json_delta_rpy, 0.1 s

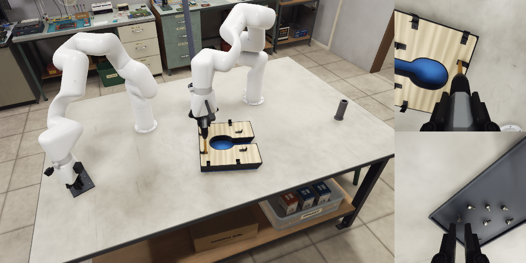R 394 -681 42, 1 5 -100, -93 36 0, 11. L 417 -106 224, 2 -1 -100, 0 -100 1, 29. Camera 1276 -384 923, -74 21 -64, 32 95 -6

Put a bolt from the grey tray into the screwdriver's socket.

{"left": {"grip": 0.00}}
